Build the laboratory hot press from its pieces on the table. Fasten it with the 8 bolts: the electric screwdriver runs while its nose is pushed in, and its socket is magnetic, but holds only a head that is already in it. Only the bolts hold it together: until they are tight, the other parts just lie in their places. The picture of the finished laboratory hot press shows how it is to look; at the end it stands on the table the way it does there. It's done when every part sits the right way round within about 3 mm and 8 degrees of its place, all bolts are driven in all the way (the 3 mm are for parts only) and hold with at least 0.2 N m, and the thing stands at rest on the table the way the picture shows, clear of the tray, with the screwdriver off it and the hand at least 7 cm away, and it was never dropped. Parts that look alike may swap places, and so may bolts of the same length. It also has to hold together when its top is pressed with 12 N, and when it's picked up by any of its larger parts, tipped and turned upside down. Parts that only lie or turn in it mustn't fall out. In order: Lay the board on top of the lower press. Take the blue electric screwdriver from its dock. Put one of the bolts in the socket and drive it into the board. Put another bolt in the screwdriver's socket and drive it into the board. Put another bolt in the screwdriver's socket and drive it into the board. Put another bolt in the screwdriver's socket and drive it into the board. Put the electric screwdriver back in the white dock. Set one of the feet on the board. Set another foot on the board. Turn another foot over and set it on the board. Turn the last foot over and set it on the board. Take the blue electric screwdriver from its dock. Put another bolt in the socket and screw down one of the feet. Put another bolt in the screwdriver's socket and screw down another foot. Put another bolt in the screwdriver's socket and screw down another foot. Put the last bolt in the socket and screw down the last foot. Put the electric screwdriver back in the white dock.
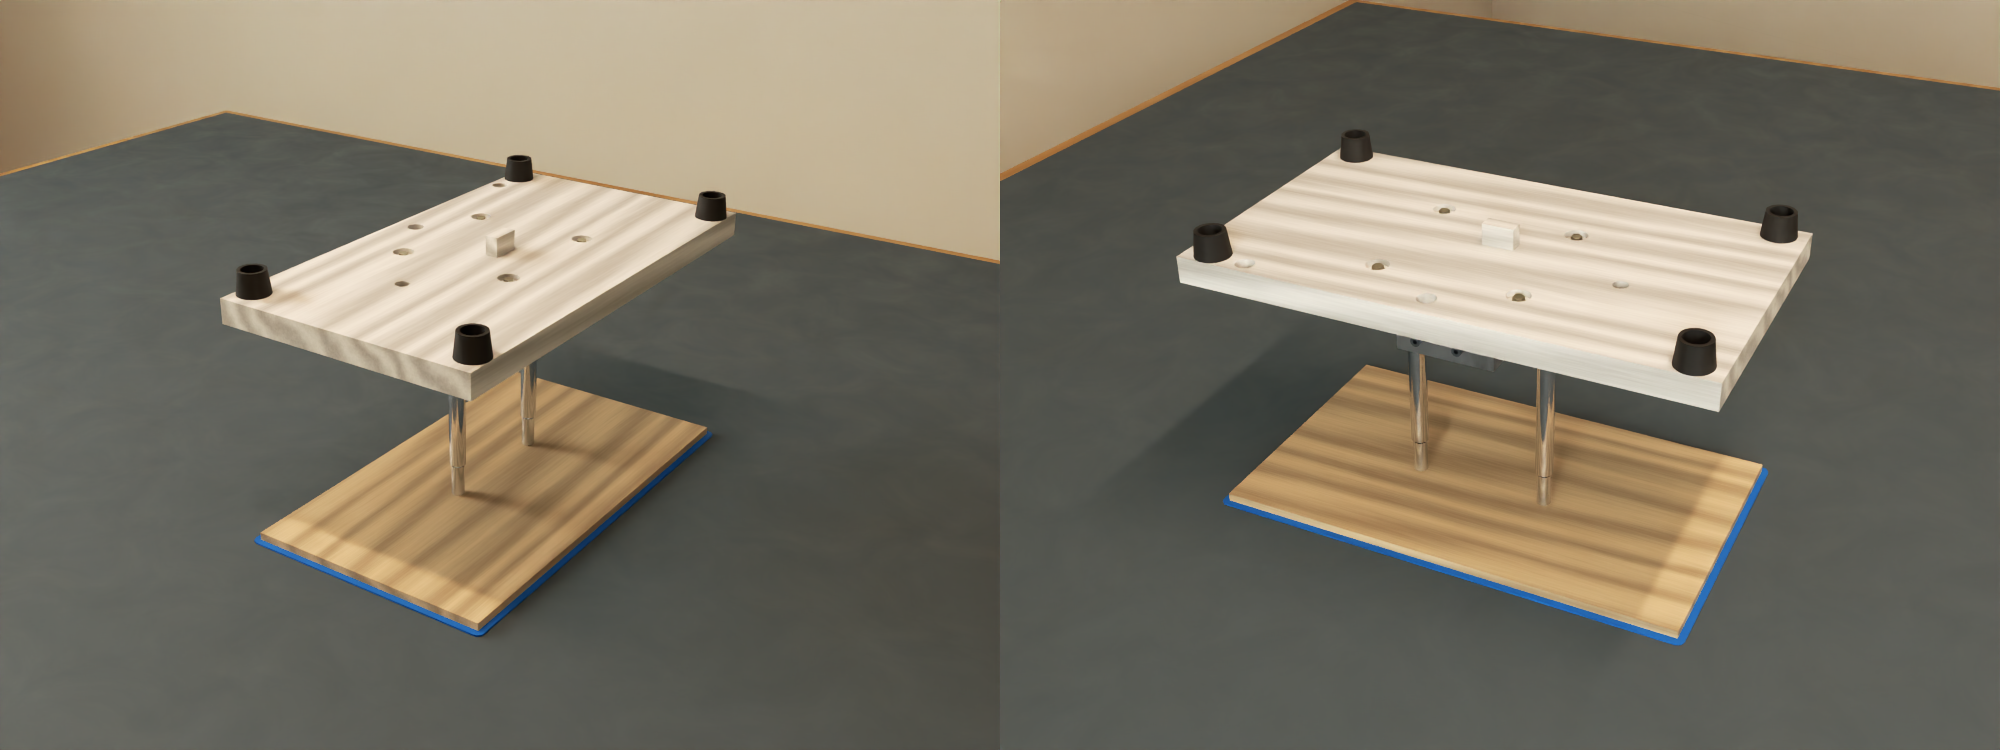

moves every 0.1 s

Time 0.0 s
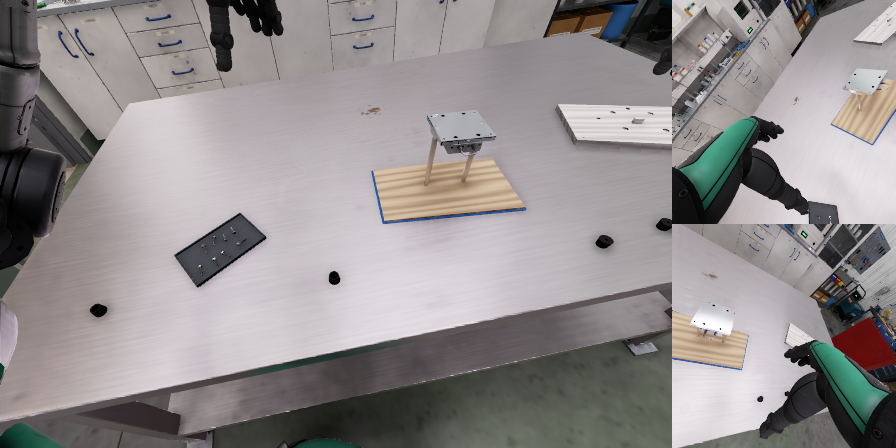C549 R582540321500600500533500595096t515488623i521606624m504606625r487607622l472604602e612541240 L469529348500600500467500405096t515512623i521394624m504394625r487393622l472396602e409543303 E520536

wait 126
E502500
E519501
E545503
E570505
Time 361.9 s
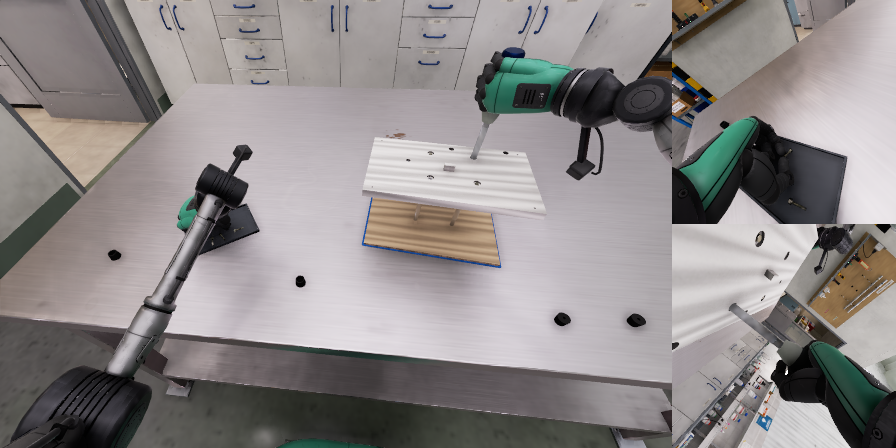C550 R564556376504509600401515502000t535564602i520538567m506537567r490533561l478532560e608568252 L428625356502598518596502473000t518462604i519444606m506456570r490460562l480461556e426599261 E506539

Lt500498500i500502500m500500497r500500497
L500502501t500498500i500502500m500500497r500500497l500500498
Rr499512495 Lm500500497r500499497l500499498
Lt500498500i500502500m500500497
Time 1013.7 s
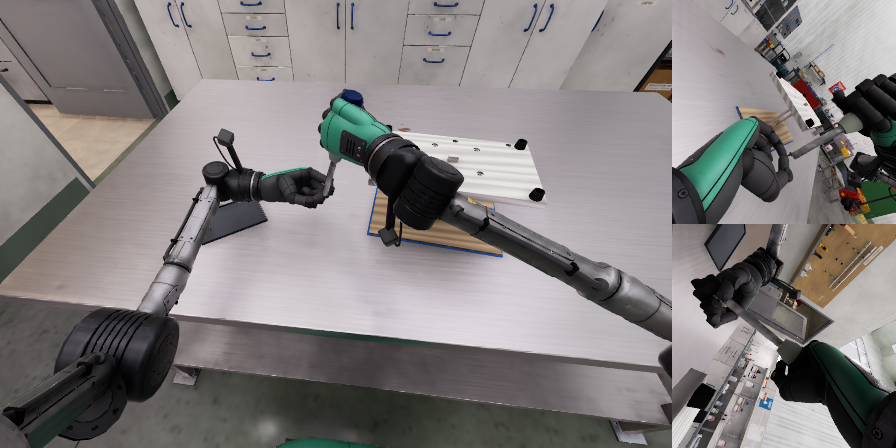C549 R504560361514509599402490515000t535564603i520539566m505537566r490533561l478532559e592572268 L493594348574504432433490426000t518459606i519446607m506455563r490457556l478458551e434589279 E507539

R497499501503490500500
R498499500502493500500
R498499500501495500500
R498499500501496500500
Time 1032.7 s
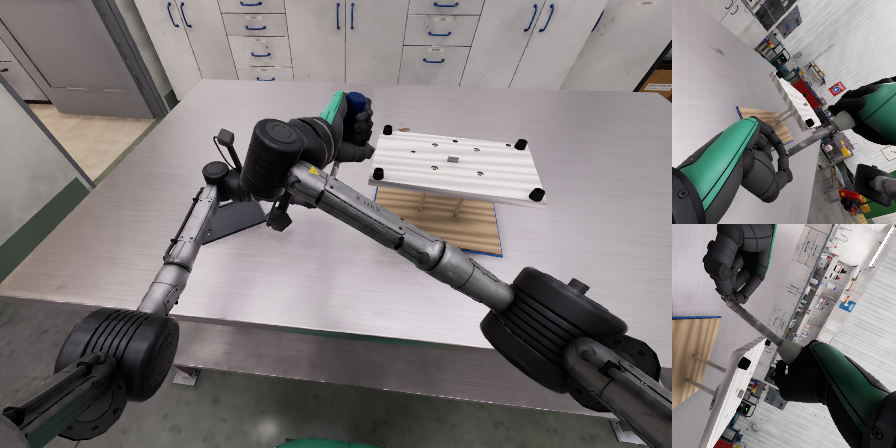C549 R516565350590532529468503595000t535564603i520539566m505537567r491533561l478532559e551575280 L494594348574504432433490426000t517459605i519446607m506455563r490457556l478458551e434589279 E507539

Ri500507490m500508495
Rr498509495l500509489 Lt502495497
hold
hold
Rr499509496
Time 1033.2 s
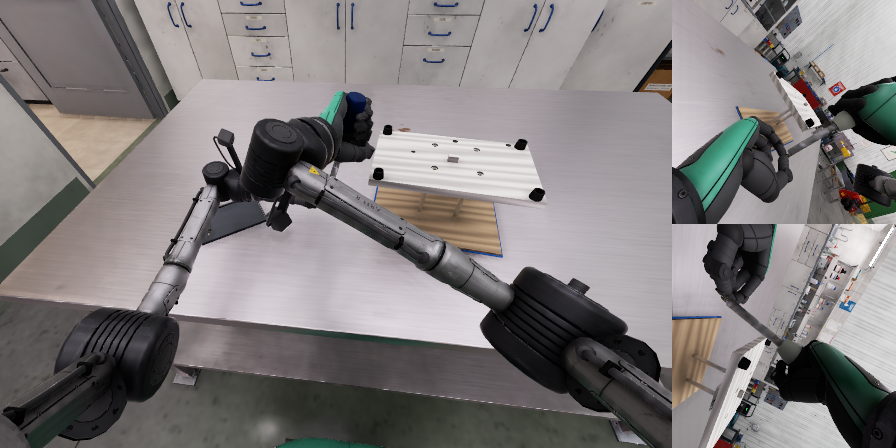C549 R516565350590532529468503595000t535564603i520539566m506537567r491533561l478533558e551575280 L494594348574504432433490426000t518459605i519446607m506455563r490457556l478458551e434589279 E507539

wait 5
Rr498509496
hold
Rm499508494
hold
hold
hold
Ri500507489
Rr499509497
R500498500
R500497499r499509496e502497502
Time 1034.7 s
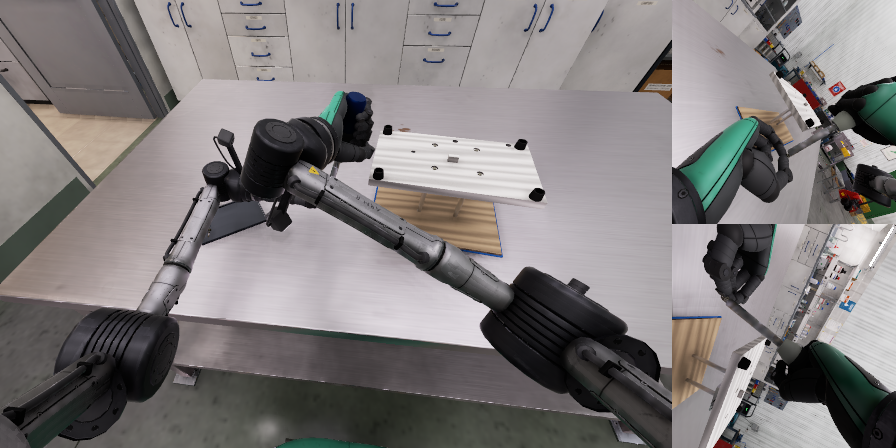C549 R516565351590532529468503595000t535564603i520539566m505537566r490534562l478532558e551575280 L494594348574504432433490426000t518459605i519446607m506455563r490457556l478458551e434589279 E507539

hold
R499498498
R499500499
R499501499m500508495
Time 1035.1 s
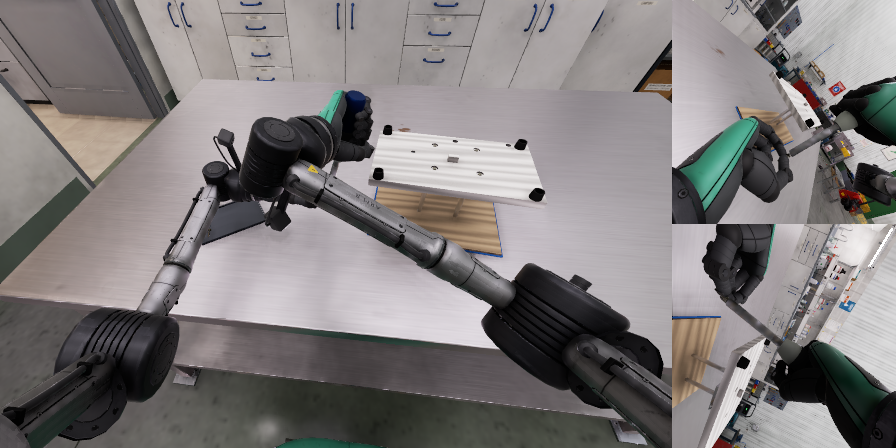C549 R516564350590532529468503595000t535564603i520539566m505537566r490534562l478532558e552574281 L494594348574504432433490426000t518459605i519446607m506455563r490457556l478458551e434589279 E507539

R499502500r499509495
hold
hold
R500499499
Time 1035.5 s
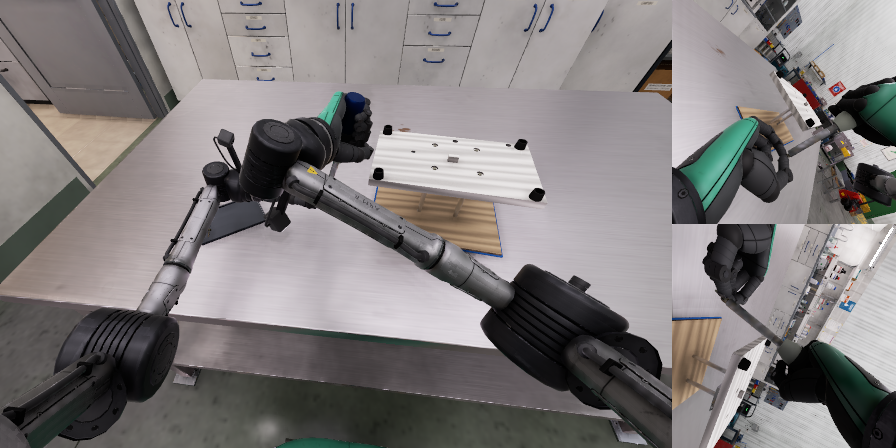C549 R515565350590532529468503595000t535564603i520539566m505537566r491534562l478532558e551574280 L493594348574504432433490426000t518459605i519446607m506455563r490457556l478458551e434589279 E507539

Rr499508494
hold
hold
hold
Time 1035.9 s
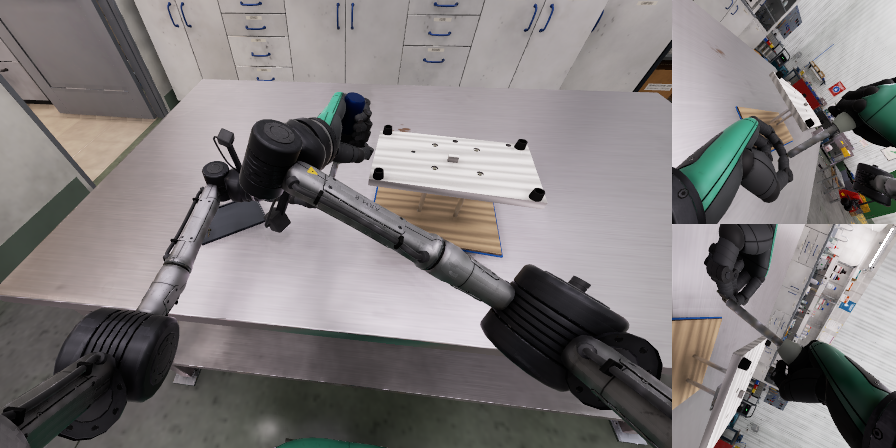C549 R515565350590532529468503595000t535564603i520539566m505537566r491534562l478532558e551574280 L494594348574504432433490426000t518459605i519446607m506455563r490457556l478458551e434589279 E507539

hold
hold
hold
hold
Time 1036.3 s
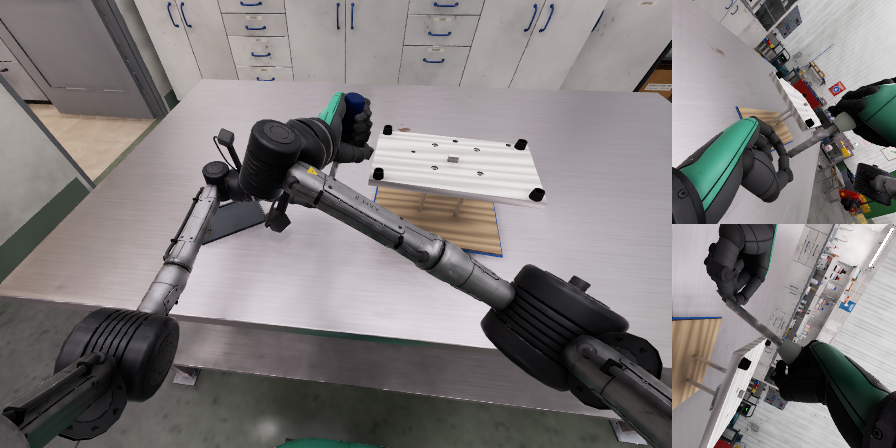C549 R515565350590532529468503595000t535564603i520539566m505537566r491534562l478532558e551574280 L494594348574504432433490426000t518459605i519446607m506455563r490457556l478458551e434589279 E507539

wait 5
Rl500509490
hold
Rm500508494
Ri500507490
hold
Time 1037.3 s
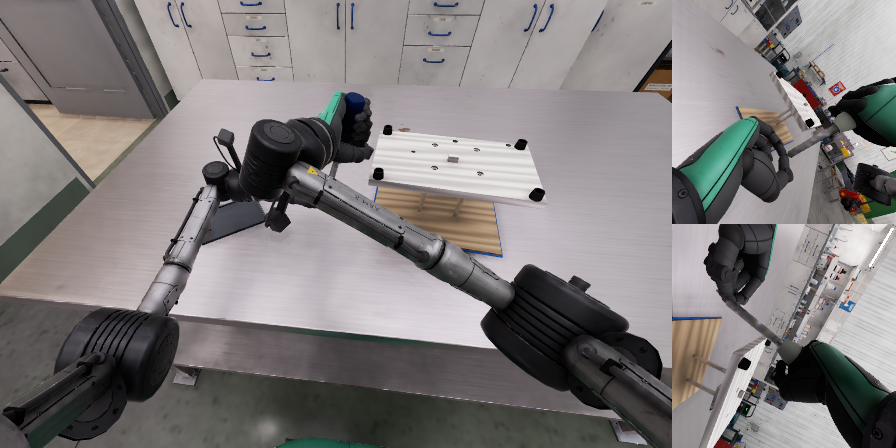C549 R515565350590532529468503595000t535564603i520539566m506537566r491534562l478533558e551574280 L494594348574504432433490426000t518459605i519446607m506455563r490457556l478458551e434589279 E507539

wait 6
Rm500508495
hold
hold
hold
hold
Rr499508494
Ri501507490
Lt500495497
R501498500m499509495
R501497499
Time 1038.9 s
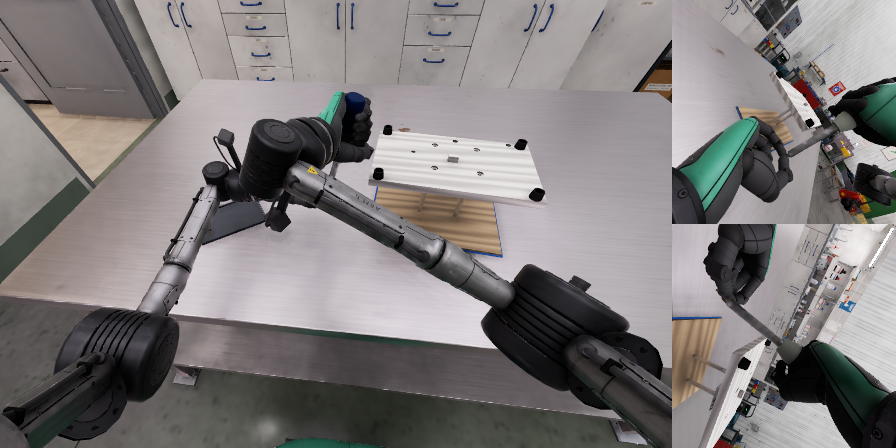C549 R516565350590532529468503595000t535564603i521539566m505537567r491533561l478533558e551574280 L494594348574504432433490426000t518459605i519446607m506455563r490457556l478458551e434589279 E507539

hold
hold
R500500500l499509490
R499501500r499509496
R499501500i500508490
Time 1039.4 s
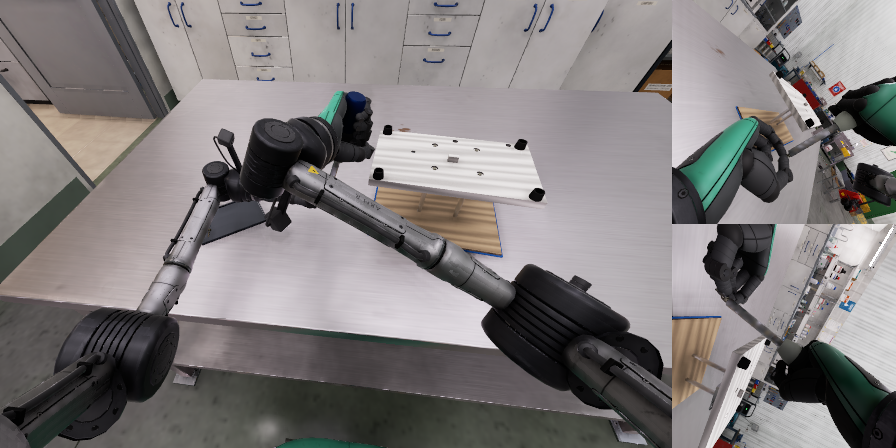C549 R516565350590532529468503595000t535564603i521539566m505537567r491533561l478533558e552574280 L494594348574504432433490426000t518459605i519446607m506455563r490457556l478458551e434589279 E507539

hold
R500500499
Rm500508494
hold
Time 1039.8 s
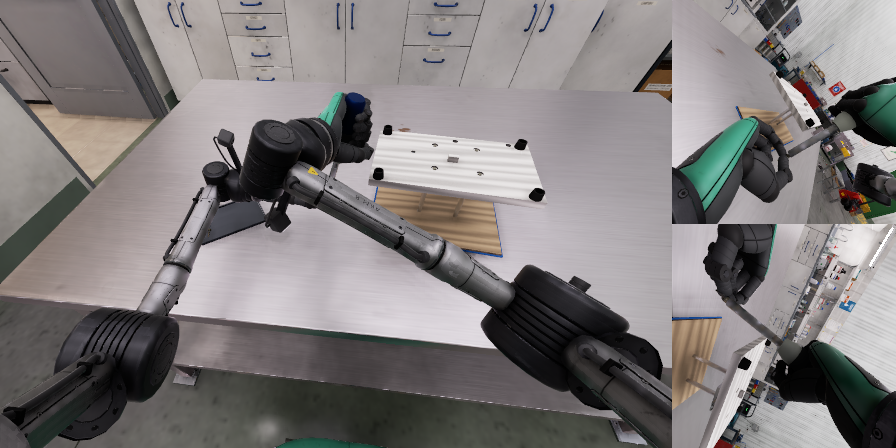C549 R515565350590532529468503595000t535564603i520539566m505537567r491533561l478533559e552574280 L493594348574504432433490426000t517459605i519446607m506455563r490457556l478458551e434589279 E507539

Rl500509490
hold
Rr498509496
Lt502495497
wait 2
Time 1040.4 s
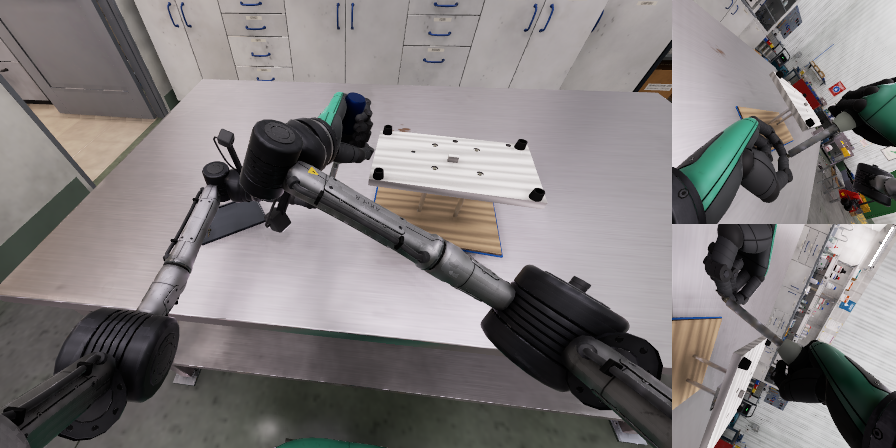C549 R516565350590532529468503595000t535564603i520539566m505537566r490534562l478533559e552574280 L493594348574504432433490426000t517459605i519446607m506455563r490457556l478458551e434589279 E507539

Rr499509496l500508490
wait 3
Rl500508489
hold
hold
Rr499509495
hold
Rr499508494
hold
hold
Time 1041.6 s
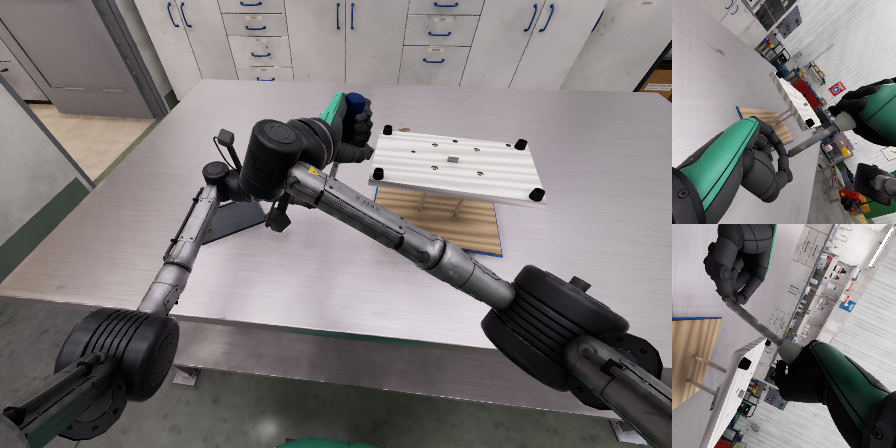C549 R515565350590532529468503595000t535564603i520539566m506537566r491534562l478533558e552574280 L493594348574504432433490426000t517459605i519446607m506455563r490457556l478458551e434589279 E507539

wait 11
Rl500509490
hold
R500499500
R500497500
R500497499
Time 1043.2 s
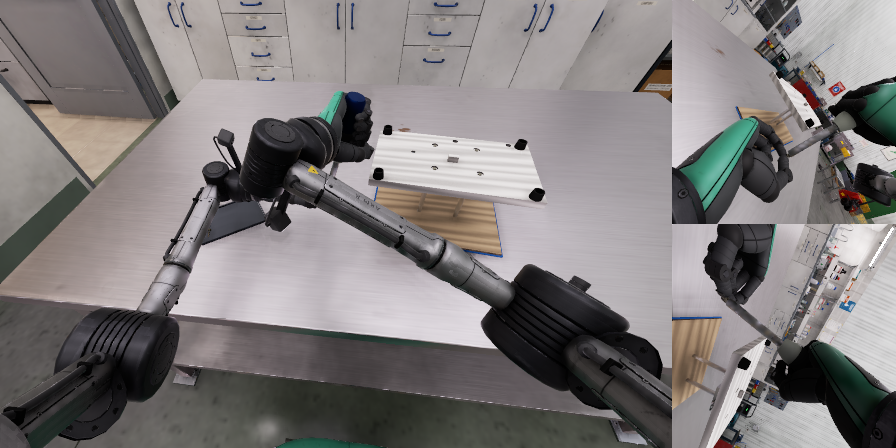C549 R516564350590532529468503595000t535564603i520539566m506537566r491534562l478533558e551574280 L494594348574504432433490426000t518459605i519446607m506455563r490457556l478458551e434589279 E507539

hold
hold
R500501500
hold
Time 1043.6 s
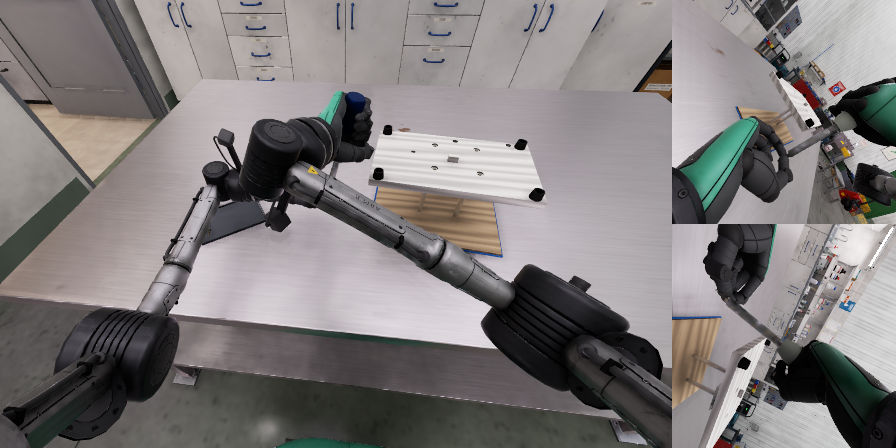C549 R516565350590532529468503595000t535564603i520539566m506537566r491534562l478533558e552574280 L494594348574504432433490426000t518459605i519446607m506455563r490457556l478458551e434589279 E507539

hold
R499500499m499509495
Rr500509494
hold
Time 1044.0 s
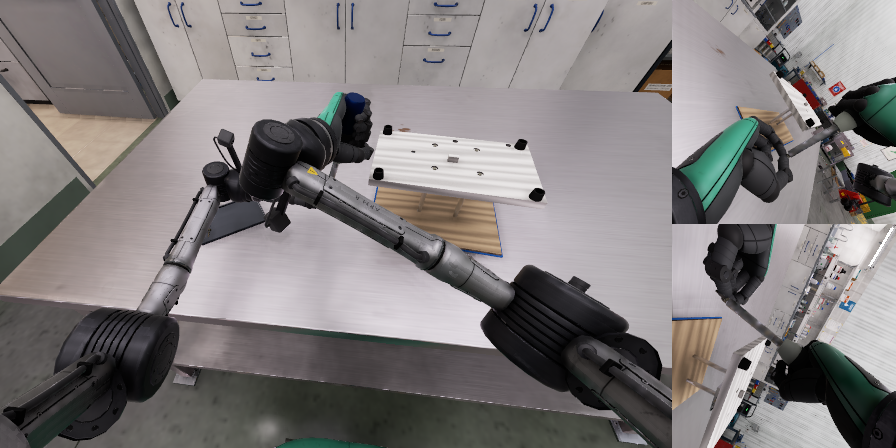C549 R515565350590532529468503595000t535564603i520539566m505537567r491534562l478533558e551574280 L493594348574504432433490426000t518459605i519446607m506455563r490457556l478458551e434589279 E507539

Rl500508491
Ri500507490
hold
Rr498509495
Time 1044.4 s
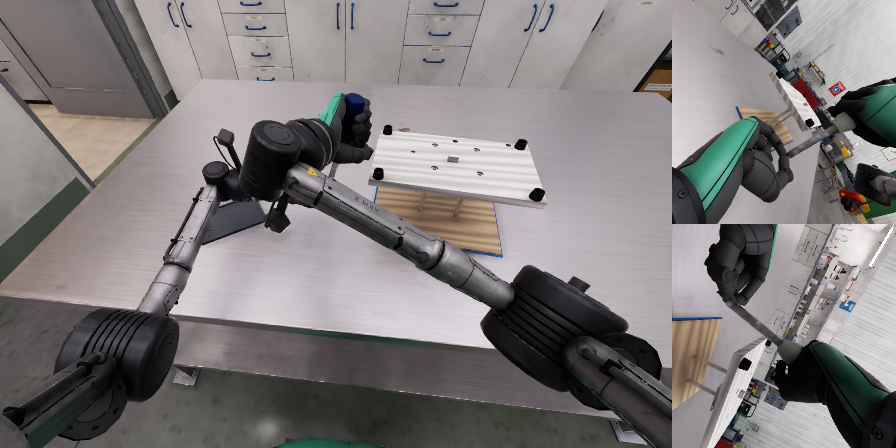C549 R515565350590532529468503595000t535564603i520539566m505537567r491533561l478533559e551574280 L494594348574504432433490426000t518459606i519446607m506455563r490457556l478458551e434589279 E507539

Rr498509496
Rm500508494
hold
hold
Rl500507490
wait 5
Rr499509496
hold
Rl500507489
Rm500508494
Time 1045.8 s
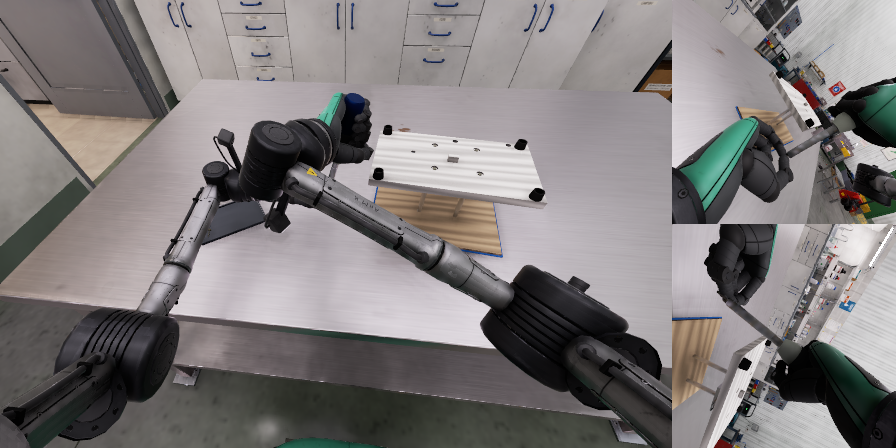C549 R515565350590532529468503595000t535564603i520539566m505537567r491533561l478533559e551574280 L494594348574504432433490426000t518459606i519446607m506455563r490457556l478458551e434589279 E507539

hold
hold
hold
hold
Rl501508490
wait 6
Rr498509495
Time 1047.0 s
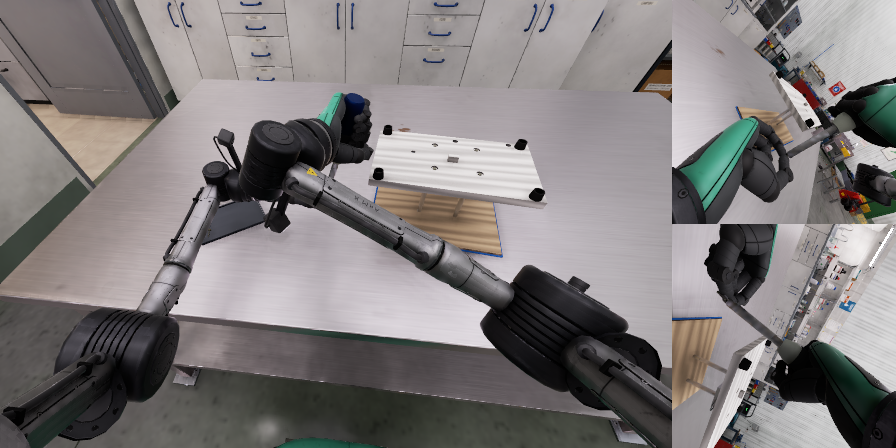C549 R515565350590532529468503595000t535564603i520539566m506537566r491534562l478533558e551574280 L494594348574504432433490426000t518459606i519446607m506455563r490457556l478458551e434589279 E507539

hold
hold
R501498500m500508495
R501496500
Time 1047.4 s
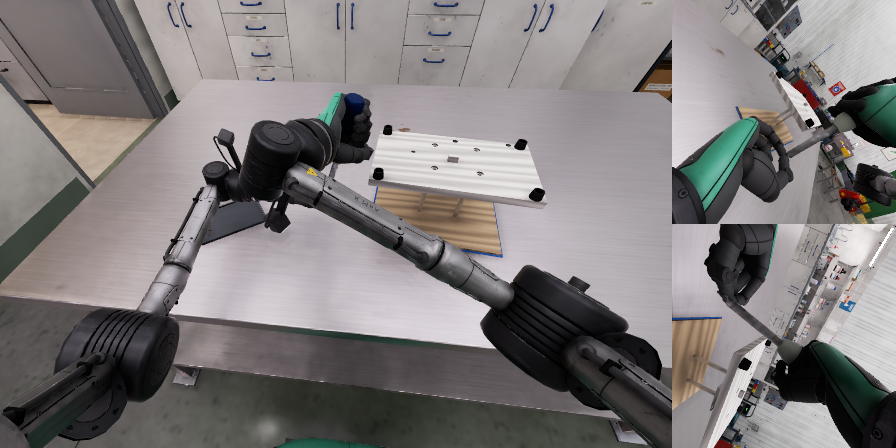C549 R515565350590532529468503595000t535564603i520539566m506537566r490534562l478533558e551574280 L494594348574504432433490426000t519459606i519446607m506455563r490457556l478458551e434589279 E507539

R501496499
hold
R500501499
R499502500r499508494
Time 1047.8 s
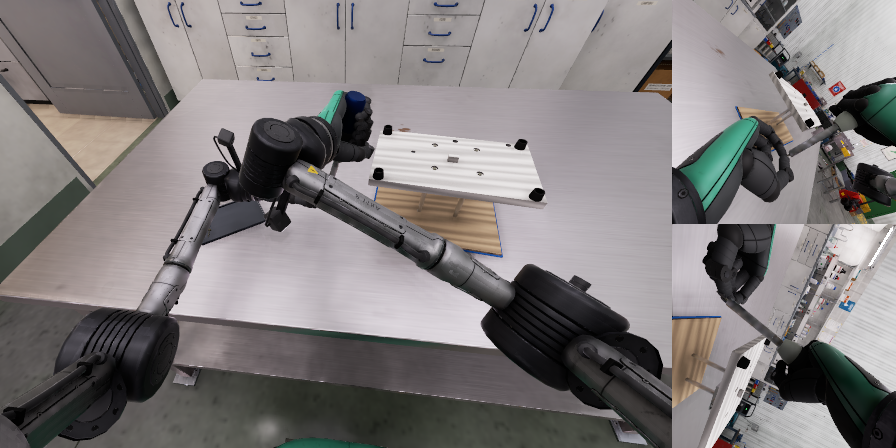C549 R516564350590532529468503595000t535564603i520539566m506537566r490534562l478533558e551574280 L494594348574504432433490426000t519459606i519446607m506455563r490457556l478458551e434589279 E507539

Rl500507490
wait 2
R500500499
Rm499509495
hold
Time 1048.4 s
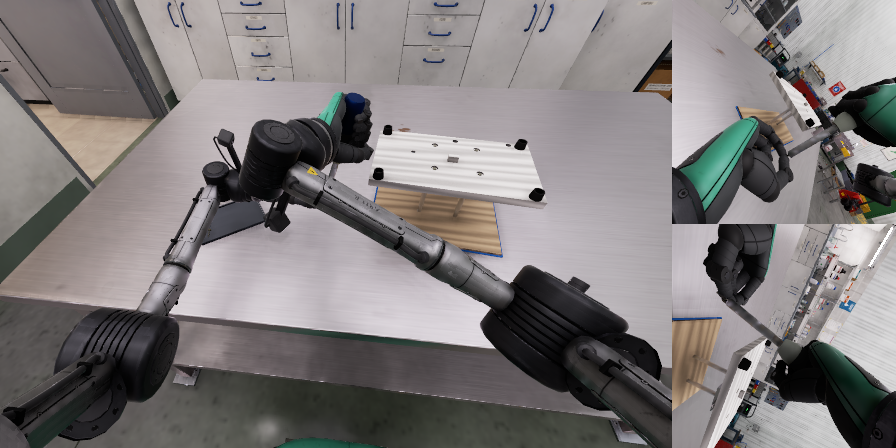C549 R515565350590532529468503595000t535564603i520539566m506537566r490533561l478532558e551574280 L494594348574504432433490426000t518459606i519446607m506455563r490457556l478458551e434589279 E507539

hold
hold
Rr499509496
Rl500508491
hold
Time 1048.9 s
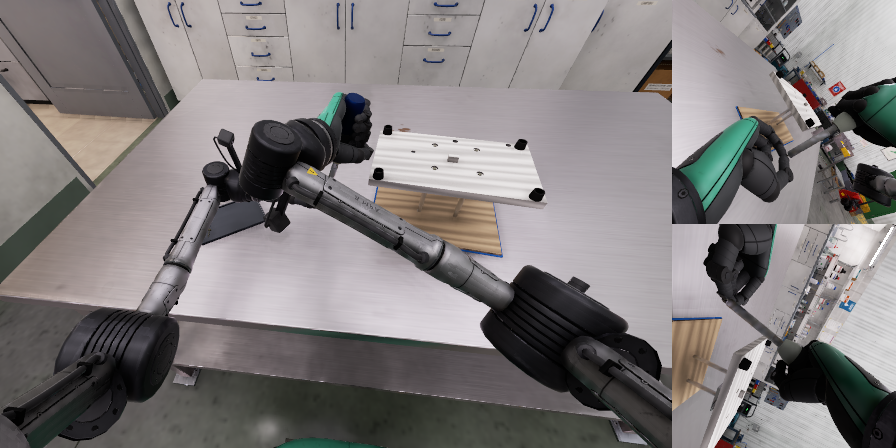C549 R515565350590532529468503595000t535564603i520539566m505537567r491533561l478533558e551574280 L494594348574504432433490426000t518459606i519446607m506455563r490457556l478458551e434589279 E507539

Lt500494496
Rm500508494
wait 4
Rl501507490
hold
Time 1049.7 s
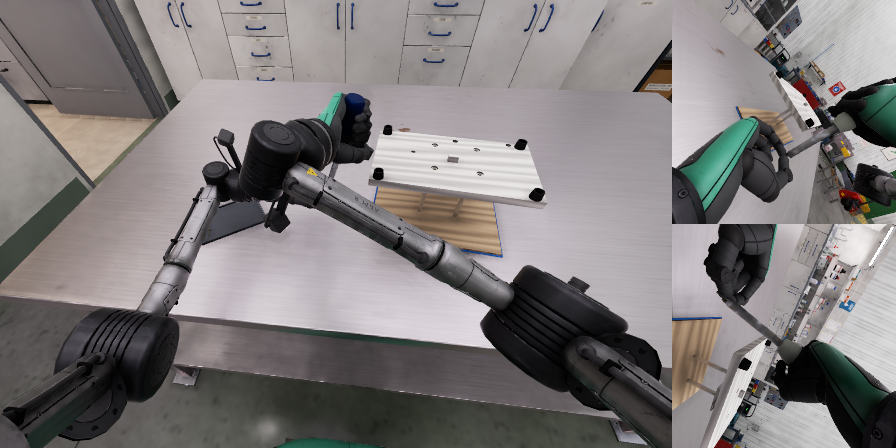C549 R515565350590532529468503595000t535564603i520539566m505537567r491533561l478533559e551574280 L494594348574504432433490426000t518459606i519446607m506455563r490457556l478458551e434589279 E507539

hold
Rr499509496l500507490
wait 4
Ri501507490
hold
Rr499509495
hold
hold
Ri500507490
Rr499508494
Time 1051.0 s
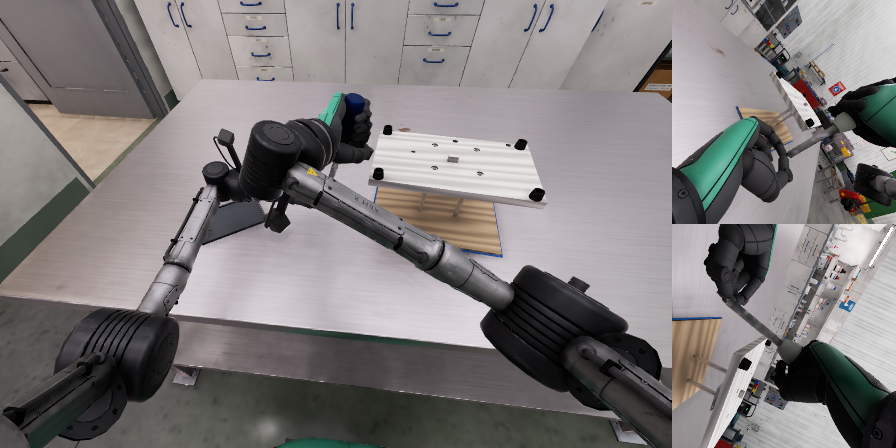C549 R515565350590532529468503595000t535564603i520539566m505537566r491534562l478533558e551574280 L494594348574504432433490426000t518459606i519446607m506455563r490457556l478458551e434589279 E507539

hold
hold
hold
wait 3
Rl501507490
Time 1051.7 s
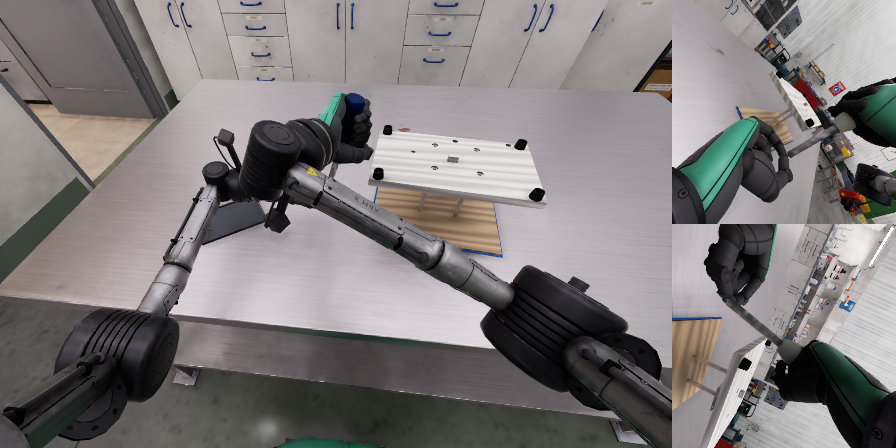C549 R515565350590532529468503595000t535564603i520539566m505537566r491533562l478533558e551574280 L494594348574504432433490426000t518459606i519446607m506455563r490457556l478458551e434589279 E507539

hold
Lt501495497i501503499
Lt500498499i500501500
Lt500501500i500499500
hold
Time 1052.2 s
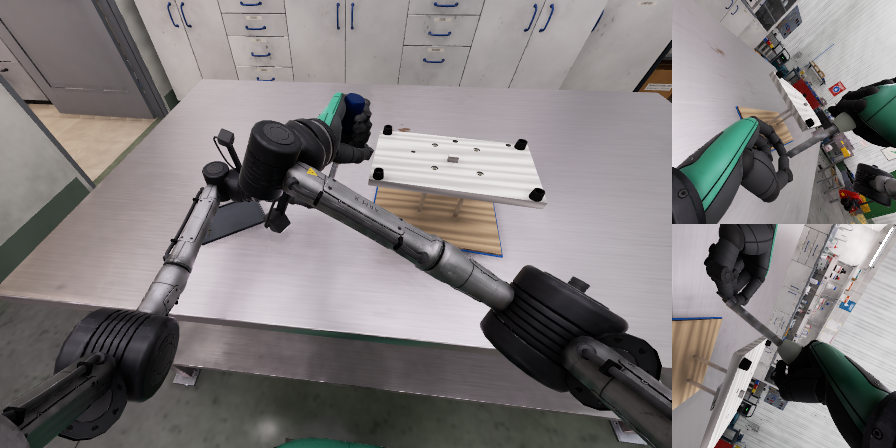C549 R515565350590532529468503595000t535564603i520539566m505537566r491533561l478533558e551574280 L494594348574504432433490426000t518459606i519446608m506455563r490457556l478458551e434589279 E507539

Rr499509495 Lt500502500i500498500
Lt500505500i499496500m500501502r500501502l500501501
Lt500506500i499495500m500501506r500502504l500502504
Lm500502507r500501503l501503504
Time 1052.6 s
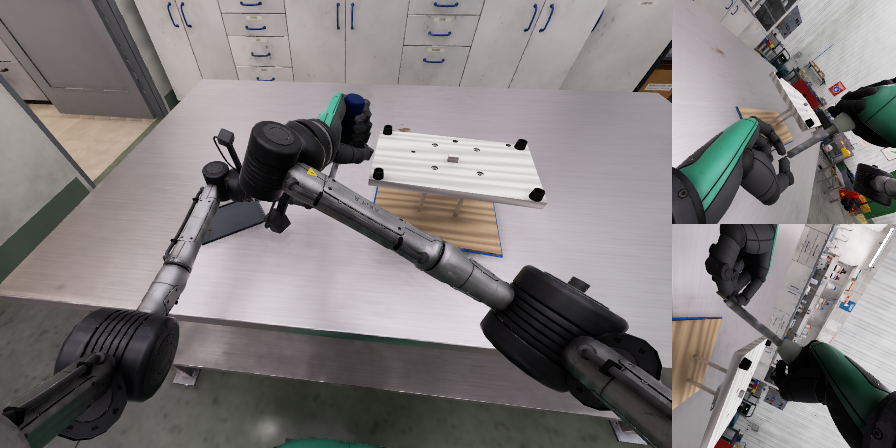C549 R515565350590532529468503595000t535564603i520539566m505537566r491534562l478533558e551574280 L494594348574504432433490426000t518464606i518442608m506456565r490458558l478459552e434589279 E507539

Lt500503501m500500506r500501506l501501505
Lm500500502
R500498500 Lm500500502r500501505l500500503
R503489502500498500500 Lm500500502r500500502
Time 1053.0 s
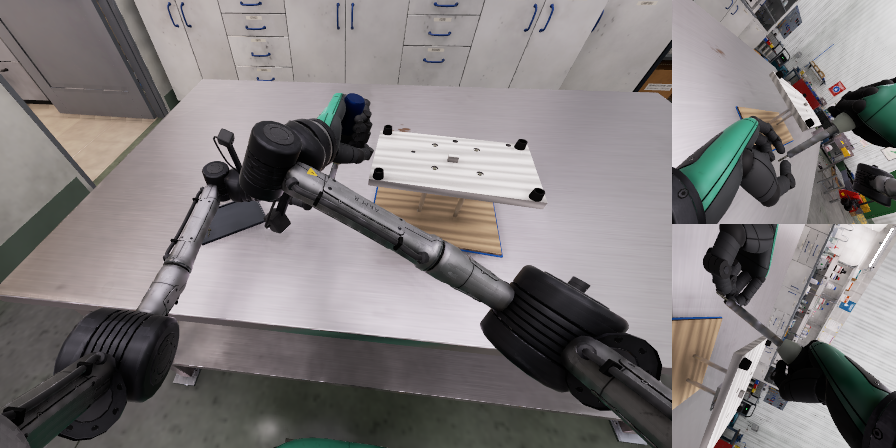C549 R515565350590532529468503595000t535564603i520539566m505537566r491534562l478533558e551574280 L494594348574504432433490426003t518466606i518440608m506457571r490460564l478460558e434589279 E507539

R507477504500495500500 Lm500500502r500500502l500500502
R513466507500492499500 Lm500500502
R519461511499489499500 L500500500m500499502
R521458514500487498500 L493500507501501501500
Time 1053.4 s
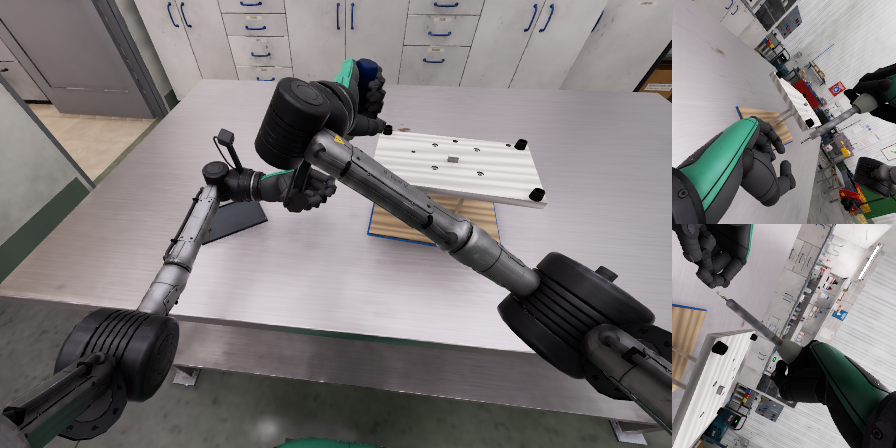C549 R520553354587530539458504591000t535564603i520539566m505537566r491534562l478533558e557571282 L493594348574504432433490426003t518467607i518440608m506457573r490460566l478461559e434589279 E507539

R522458515500487498500l500507490 L483500515502502502500
R523460516500486498500i500508490e527485504 L478500516505504505500
R524463516500485497500 L478500511509507508500
R530470517501484497500 L477501506512509511500
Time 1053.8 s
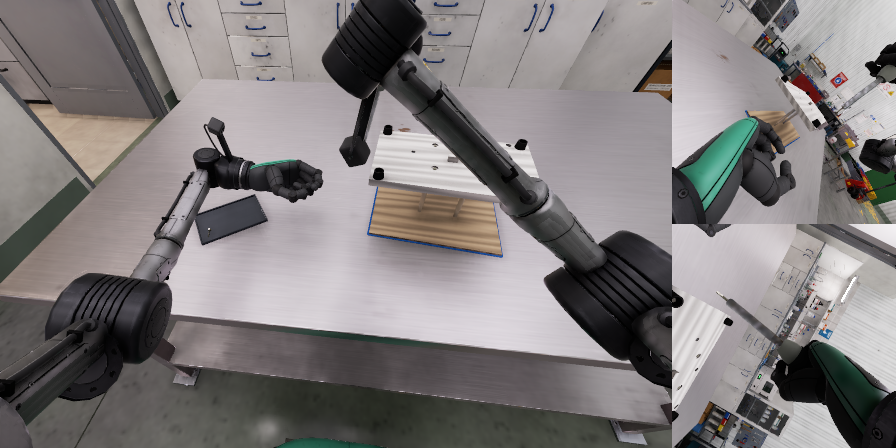C549 R530536361578527556440507580000t535564603i520539566m505537566r491534562l478533558e568565284 L485595353569514429429490430004t518467607i518440608m506456574r490460566l478460559e432580288 E507539

R537477519501483497500 L475502503513510511500
R543487521501482497500 L473503501513510511500
R545494521501482497500r498508494 L473504499513510510500
R546497520501482497500 L474505497514510509500
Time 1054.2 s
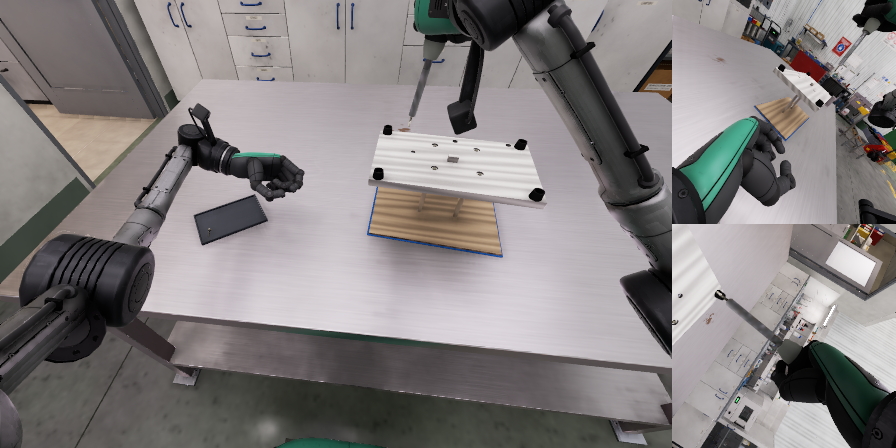C549 R546529371563522575423509563000t535564603i520539566m505537566r491534562l478533558e585564278 L474597354554537425421491439004t518467607i518440608m506456574r490460566l478460559e429571294 E507539

R546498520501482497500 L475505497514510509500
R547499519502482498500 L475506498515510508500
R547500517502482498500 L475506499515510508500
R548502516502482498500 L474507500515510507500
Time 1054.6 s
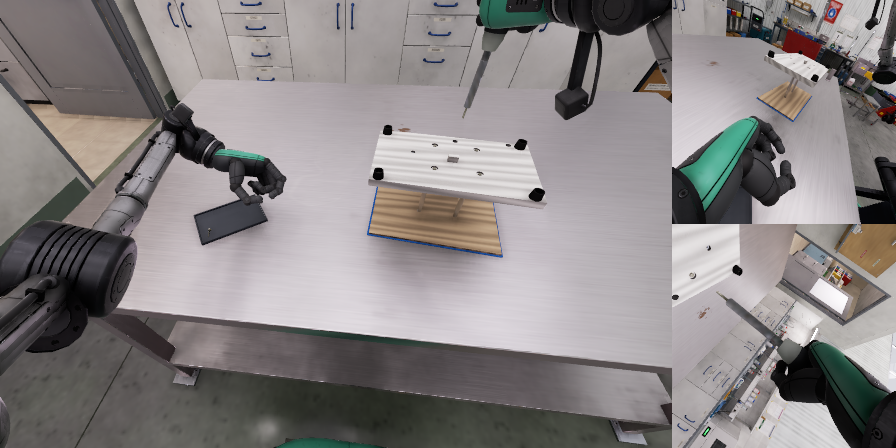C549 R564528379543517589410512541000t535564603i520539566m505537566r490533562l478533558e600562268 L462601353538559429414493449004t518467607i518440608m506456574r490460566l478460559e425567295 E507539

R547505515502481498500r499509495 L474507501515510506500
R546511514502482498500 L474507501515510506500
R543516513502483498500m500509495 L474507500516510506500
R535520510502485499500 L474507500516510505500
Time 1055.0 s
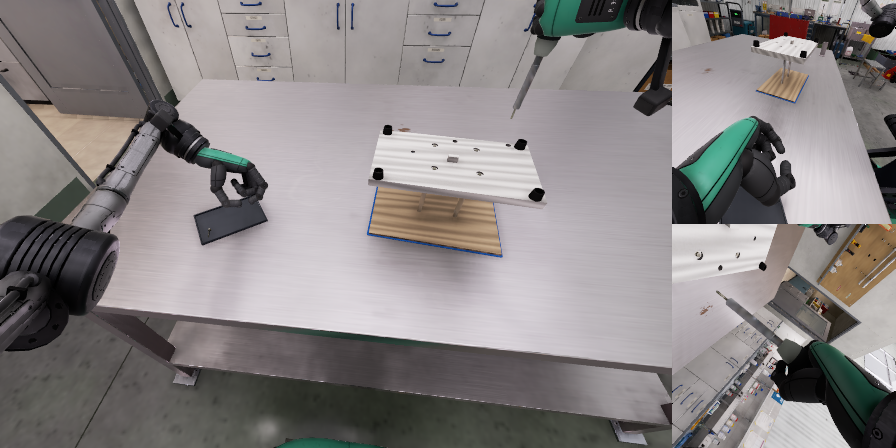C549 R580531385522513597403514520000t535564603i520539566m505537566r490534562l478533558e607558262 L452604354524575438409496460004t518467607i518440608m506456574r490460566l478460559e420566294 E507539

R524521507502487499500 L474507499516510504500
R512519503502491499500 L474507498516510503500
R504516500501495499500 L472508497516510503500
R500512499500498500500 L470509497516510502500
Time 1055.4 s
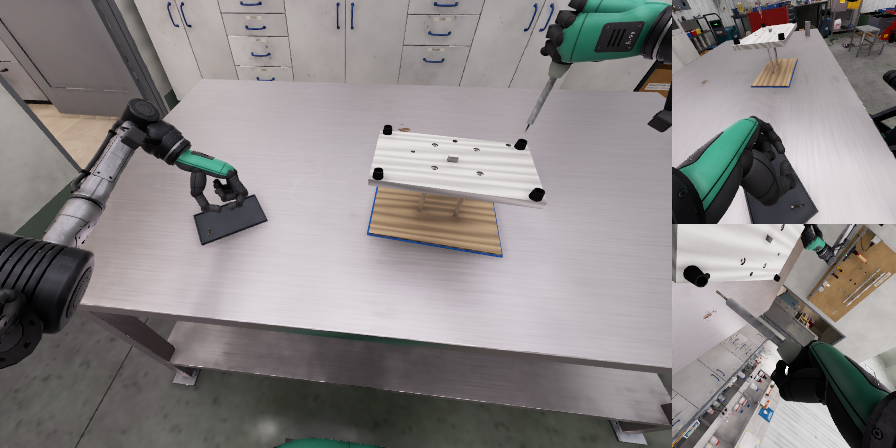C549 R589540387506510599401515505000t535564603i520539566m506537566r490534562l478533558e605561263 L440608354511589455404498473004t518467607i518440608m506456574r490460566l478460559e413568289 E507539

R499510500499499500500m499509495 L469510497516509501500
R499506500r500509494l501507491 L474509497514508501500
L483508498512508500500
L491507498509506500500
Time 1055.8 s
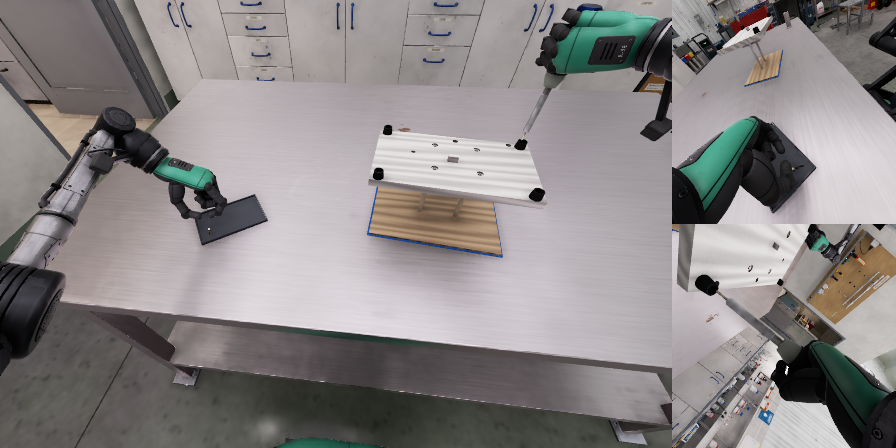C549 R589543387505510599401515503000t535564603i520539566m505537566r491534562l478533558e605562263 L428613354505597476401502487004t518467607i518440608m506456574r490460566l478460559e407570284 E507539

L496507499507504500500
L499505499
hold
hold
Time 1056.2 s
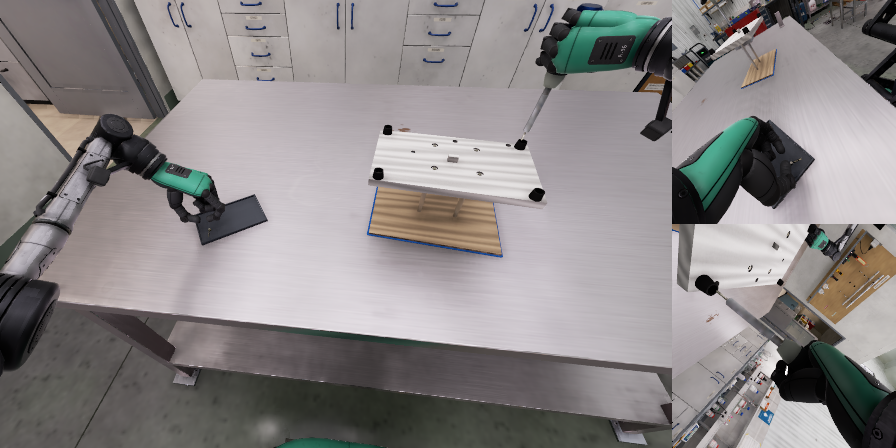C549 R589543387505510599401515503000t535564603i520539566m505537566r491534562l478533558e605562263 L427615354504598482400502491004t518467607i518440608m506456574r490460566l478460559e406572282 E507539

hold
Rr499508495
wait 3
Rr498508494
hold
hold
Rl500507491
Rm500509495
Rr499509495l499509490
hold
hold
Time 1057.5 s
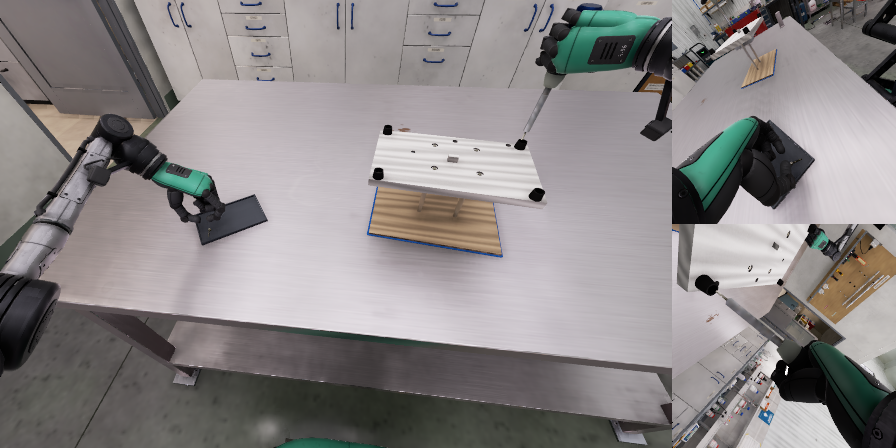C549 R589543387505510599401515503000t535564603i520539566m505537566r490534562l477533559e605562263 L427615354504598482400502491004t518467607i518440608m506456574r490460566l478460559e406572282 E507539

Rr500508494
hold
hold
Rl500508490
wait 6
Rl500509489
hold
hold
Rr499509495
hold
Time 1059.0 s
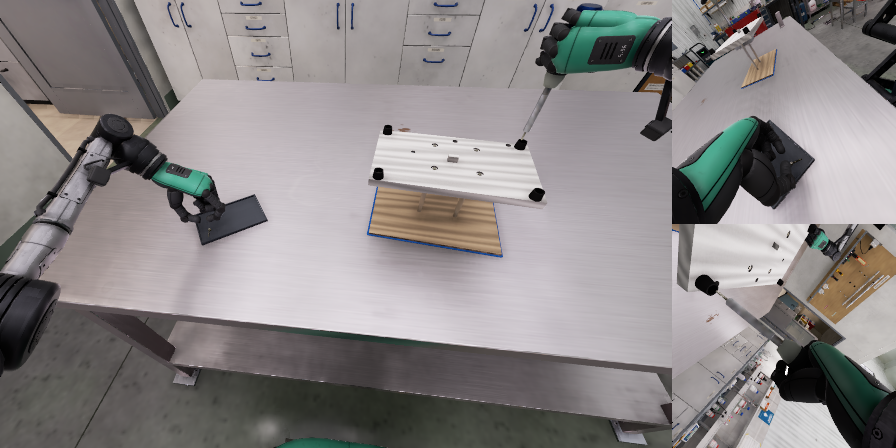C549 R589543387505510599401515503000t535564603i520539566m506537566r491534562l478533558e605562263 L427615354504598482400502491004t518467607i518440608m506456574r490460566l478460559e406572282 E507539

hold
hold
Rm500508495r498508494
hold
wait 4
